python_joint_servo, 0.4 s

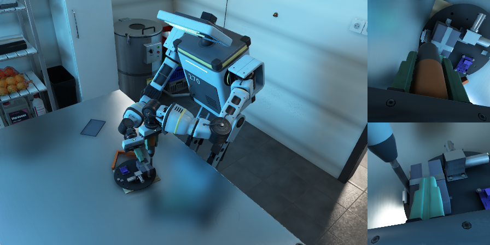R joints 59 1 -38 60 86 -53 106, 566 98 67, 15 92 -36, 99 -15 2, 0. L joints 91 27 -69 91 70 -101 -33, 530 138 170, 2 0 -100, 100 -1 2, 34. Torso joints 447. Base. Camera 1127 1029 1113, -53 -60 -60, -77 64 5
right.servo_j([1.024, 0.024, -0.661, 1.041, 1.494, -0.927, 1.846])
right.gripper.move(0.000)
left.servo_j([1.593, 0.476, -1.197, 1.582, 1.227, -1.759, -0.567])
left.gripper.move(0.034)
torso.move(0.447)
base.move(0.000, 0.000, 0.000)

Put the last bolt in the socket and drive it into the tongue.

right.servo_j([1.031, 0.020, -0.684, 0.996, 1.462, -0.931, 1.856])
left.servo_j([1.588, 0.482, -1.191, 1.586, 1.222, -1.741, -0.571])
left.gripper.move(0.000)
torso.move(0.446)
